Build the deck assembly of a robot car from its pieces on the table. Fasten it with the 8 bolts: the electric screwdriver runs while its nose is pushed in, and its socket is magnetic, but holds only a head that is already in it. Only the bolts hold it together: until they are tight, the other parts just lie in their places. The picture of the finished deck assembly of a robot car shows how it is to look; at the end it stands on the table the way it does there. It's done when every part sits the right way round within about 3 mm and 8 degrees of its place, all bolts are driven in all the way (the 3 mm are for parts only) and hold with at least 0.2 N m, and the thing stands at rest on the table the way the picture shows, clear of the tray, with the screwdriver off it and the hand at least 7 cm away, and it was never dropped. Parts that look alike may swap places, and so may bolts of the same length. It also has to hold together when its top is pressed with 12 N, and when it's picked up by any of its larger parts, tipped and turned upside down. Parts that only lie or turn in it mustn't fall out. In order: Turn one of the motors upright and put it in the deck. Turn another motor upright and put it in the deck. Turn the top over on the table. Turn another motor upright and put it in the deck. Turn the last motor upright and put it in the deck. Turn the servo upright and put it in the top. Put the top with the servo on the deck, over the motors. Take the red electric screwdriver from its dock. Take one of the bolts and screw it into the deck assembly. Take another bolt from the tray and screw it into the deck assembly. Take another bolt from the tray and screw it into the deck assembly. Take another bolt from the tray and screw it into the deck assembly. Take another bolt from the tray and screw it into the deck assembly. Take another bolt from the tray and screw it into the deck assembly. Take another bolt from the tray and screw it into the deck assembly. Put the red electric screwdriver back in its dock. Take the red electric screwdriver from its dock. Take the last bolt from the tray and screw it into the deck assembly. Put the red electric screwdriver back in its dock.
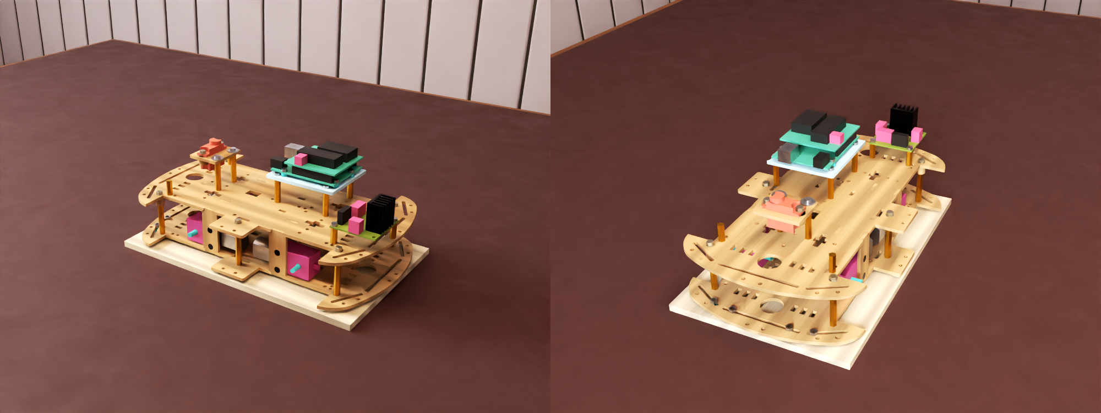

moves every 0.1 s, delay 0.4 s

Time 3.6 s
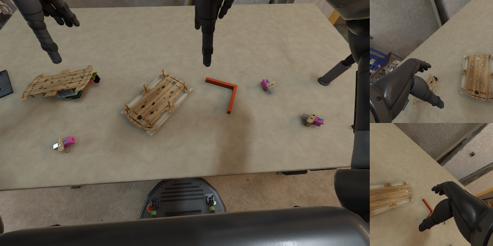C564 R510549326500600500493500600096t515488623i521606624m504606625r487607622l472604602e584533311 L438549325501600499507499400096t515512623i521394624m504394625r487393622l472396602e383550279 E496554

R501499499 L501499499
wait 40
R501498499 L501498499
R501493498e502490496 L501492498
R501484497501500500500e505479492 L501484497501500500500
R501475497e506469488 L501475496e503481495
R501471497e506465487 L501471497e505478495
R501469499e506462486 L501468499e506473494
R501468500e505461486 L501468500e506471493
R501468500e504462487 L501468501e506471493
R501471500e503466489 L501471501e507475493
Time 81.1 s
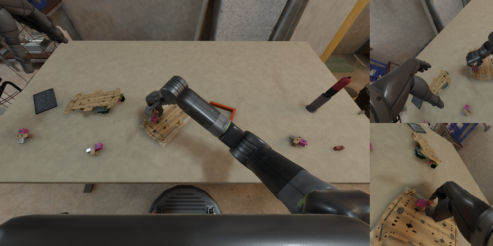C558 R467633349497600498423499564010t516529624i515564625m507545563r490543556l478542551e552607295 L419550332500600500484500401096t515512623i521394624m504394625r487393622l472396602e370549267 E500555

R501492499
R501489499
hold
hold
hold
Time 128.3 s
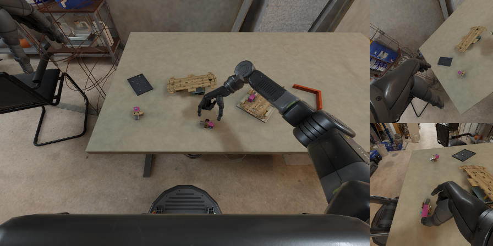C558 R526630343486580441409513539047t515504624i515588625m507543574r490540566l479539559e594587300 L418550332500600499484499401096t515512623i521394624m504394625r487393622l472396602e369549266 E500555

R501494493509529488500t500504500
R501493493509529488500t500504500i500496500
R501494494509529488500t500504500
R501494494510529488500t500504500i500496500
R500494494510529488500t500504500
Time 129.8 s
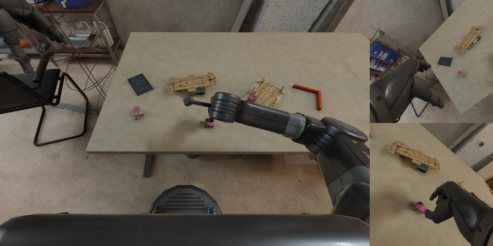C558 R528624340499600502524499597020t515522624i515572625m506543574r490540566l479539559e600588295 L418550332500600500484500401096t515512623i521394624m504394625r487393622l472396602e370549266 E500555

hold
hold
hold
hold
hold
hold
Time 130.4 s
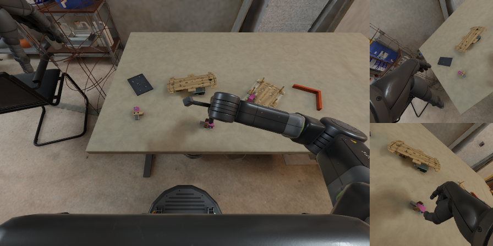C558 R528624339500600501524499597024t515519624i515574625m506543574r490540566l479539559e599588295 L418550332500600500484500401096t515512623i521394624m504394625r487393622l472396602e369549266 E500555

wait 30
R499504500
R494512501499501499500
R492518501t500503500i500498500e490506503
R493519501t501507499i501494499m500500498r500500498l500500499
R496518500t501511498i501490498m500500497r500500497l501500497
R498517499t500498500i500501500m500500501r500500501l500500501
R500512499i499505501m500500502r500500502
R501506499t499494501l500500502
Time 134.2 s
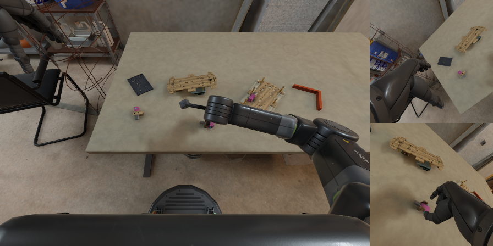C558 R525629340501600500524500597022t515521624i515573625m506543574r490540566l479539559e597590296 L418550332500600500484500401096t515512623i521394624m504394625r487393622l472396602e369549266 E500555

hold
hold
hold
hold
Rt500503500i500498500
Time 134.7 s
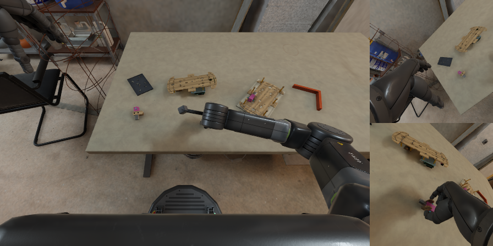C558 R524636340501600500524500597022t515521624i515573625m506543574r490540566l479539560e596593295 L418550332500600500484500401096t515512623i521394624m504394625r487393622l472396602e369549266 E500555

Rt500505500i500496500
Rt500505500
Rt500504500i500496500
Rt500503500i500496500
Rt500503500i500496500
Rt500503500i500496500
Rt500504500i500501500
Rt500499500i500499500
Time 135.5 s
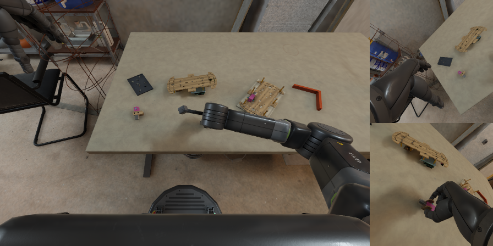C558 R524636340501600500524500597015t515526624i515569625m506543574r490540566l479539560e596593295 L418550332500600500484500401096t515512623i521394624m504394625r487393622l472396602e369549266 E500555

Rt500503499i500494499m500500499r500500499l500500499
Rt500507498i501490498m500500497r500500497l500500497
Rt501511497i502488497m500500497l501500497
Rm500500497r500500497
Rt501511497i501489497m500500497r500500497l501501497
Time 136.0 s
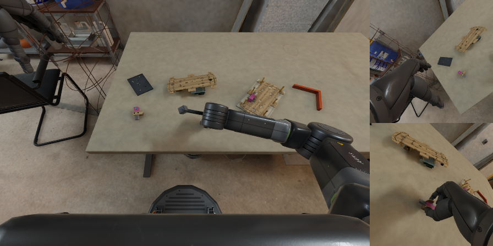C558 R524636340501600500524500597011t515529624i515568626m506543574r490540566l479539560e596593295 L418550332500600500484500401096t515512623i521394624m504394625r487393622l472396602e369549266 E500555

Rm500500497r500500497
Rm500500497r500500497l500500498
Rm500500497r500500497l500500498
Rm500500497l500500498
Rm500500497r500501498l500501498
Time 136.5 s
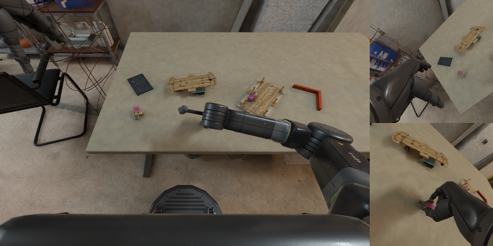C558 R524636340501600500524500597009t515530624i516565625m506543570r490540562l480539556e596593295 L418550332500600500484500401096t515512623i521394624m504394625r487393622l472396602e369549266 E500555

hold
Rm500501498r499501499l500501499
Rr499501499
Rm500501499l500501499
Rr500501499
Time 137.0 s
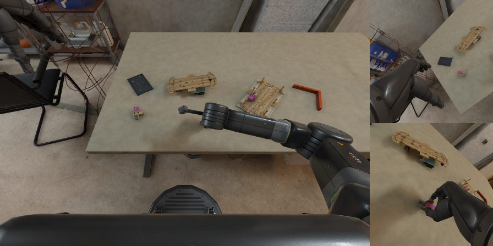C558 R524636340501600500524500597009t515530624i515565625m506543565r490540558l479540552e596593295 L418550332500600500484500401096t515512623i521394624m504394625r487393622l472396602e369549266 E500555

Rr500501499
Rr500501499
hold
hold
Rr500501500
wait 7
R501496500
R501484500
R501470500
R501458499e499483512
R501454499
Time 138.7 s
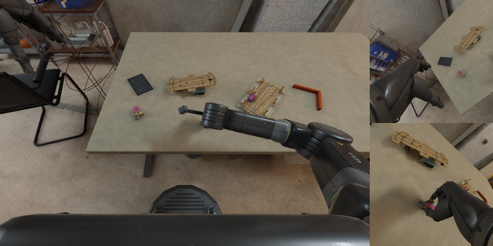C558 R524636340501600500524500597010t515530624i515565625m506545563r490543556l478542551e596593295 L418550332500600500484500401096t515512623i521394624m504394625r487393622l472396602e369549266 E500555

R501460500
R501471500
R501484500
hold
R501499499
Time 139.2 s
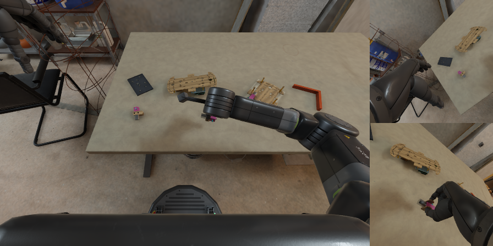C558 R524619340500600500524500597010t515530624i515565625m506545563r490543556l478542551e596587299 L418550332500600500484500401096t515512623i521394624m504394625r487393622l472396602e369549266 E500555

hold
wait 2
B501497500
B505490500
B510480500
B514470500
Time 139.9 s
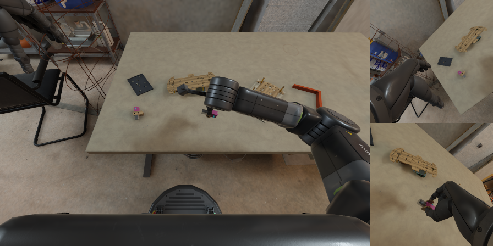C558 R524613340501600500524500597010t515530624i515565625m506545563r490543556l478542551e595584301 L418550332500600500484500401096t515512623i521394624m504394625r487393622l472396602e369549266 E500555

B518461499
B522453499
B525447500
B527443500
B528440499
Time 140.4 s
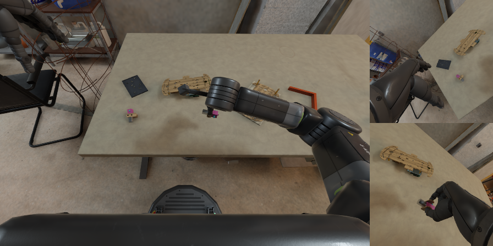C558 R526613340501600500524500597010t515530624i515565625m506545563r490543556l478542551e594584300 L419550332500600500484500401096t515512623i521394624m504394625r487393622l472396602e369549266 E500555

B527441499
B527442500
B526444500
B524449499
B521455499
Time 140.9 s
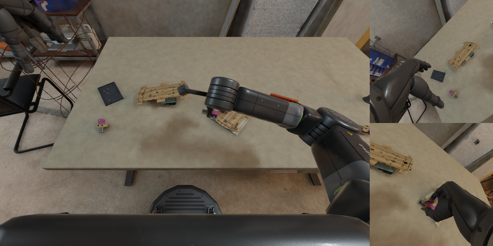C558 R525614340500600500524500597010t515530624i515565625m506545563r490543556l478542551e592584299 L419550332500600499484499401096t515512623i521394624m504394625r487393622l472396602e366549265 E500555

B517463500
B513472500
B509482500
B504492500
hold
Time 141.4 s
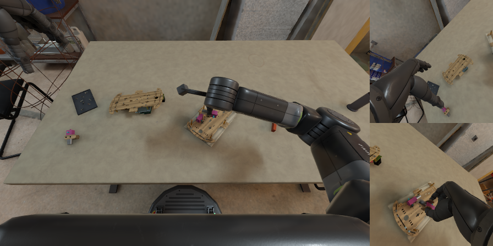C558 R524614340500600500524500597010t515530624i515565625m506545563r490543556l478542551e591584299 L418550331500600499484499401096t515512623i521394624m504394625r487393622l472396602e366549265 E500555

hold
hold
hold
hold
Rt500511498
